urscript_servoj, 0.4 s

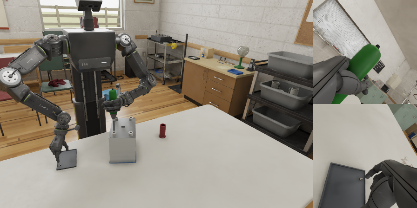R joints 63 53 -123 106 23 -64 135, 377 -289 45, -12 12 -98, 70 -70 -17, 48, tips 13 -2 103, 12 80 105, 5 36 62, -8 34 55, -18 33 50. L joints 29 25 -61 101 92 15 27, 499 -88 362, 11 -99 11, -96 -13 -23, 0, tips 13 -46 102, 17 -62 104, 3 -37 104, -10 -50 102, -24 -50 91. Torso joints 856. Base. Camera 1340 -369 791, -74 51 -44, 54 84 5
servoj([1.1009, 0.9209, -2.1426, 1.8518, 0.4001, -1.1168, 2.3593]) # right
rq_move(104) # right
set_thumb([0.013, -0.002, 0.103]) # right
set_index([0.012, 0.080, 0.105]) # right
set_middle([0.005, 0.036, 0.062]) # right
set_ring([-0.008, 0.034, 0.055]) # right
set_little([-0.018, 0.033, 0.050]) # right
servoj([0.5135, 0.4332, -1.0641, 1.7699, 1.6006, 0.2688, 0.4632]) # left
rq_move(255) # left
set_thumb([0.013, -0.046, 0.102]) # left
set_index([0.017, -0.062, 0.104]) # left
set_middle([0.003, -0.037, 0.104]) # left
set_ring([-0.010, -0.050, 0.102]) # left
set_little([-0.024, -0.050, 0.091]) # left
set_torso([0.856])
set_base([0.000, 0.000, 0.0000])

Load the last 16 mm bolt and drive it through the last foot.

set_ring([-0.008, 0.034, 0.054]) # right
servoj([0.5161, 0.4378, -1.0803, 1.7531, 1.5399, 0.2808, 0.5250]) # left
set_thumb([0.014, -0.070, 0.088]) # left
set_index([0.017, -0.057, 0.105]) # left
set_middle([0.005, -0.026, 0.098]) # left
set_little([-0.023, -0.049, 0.091]) # left
set_base([0.000, 0.000, -0.0001])
